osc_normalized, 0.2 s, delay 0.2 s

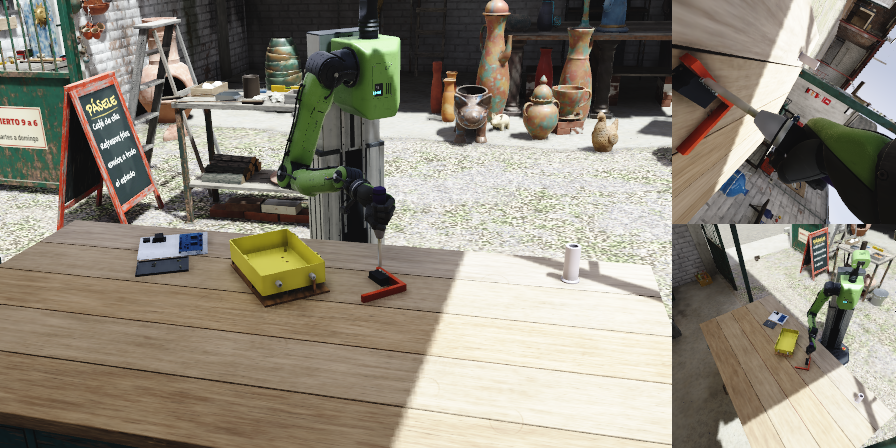R 552 -302 941, 77 -63 -14, 61 78 -14, 0, tips 36 63 103, 20 35 73, 5 34 72, -9 30 67. Base. Camera 1939 -1205 1590, -81 46 -37, 50 86 -3

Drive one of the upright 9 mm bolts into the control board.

[0.000, 0.000, 0.000, 0.000, 0.000, 0.000, 1.00, 0.000, 0.000, 0.000, 0.000, 0.000, 0.000, 0.000, 0.000, 0.000, -0.007, 0.000, 0.000, 0.000, 0.000, 0.000]
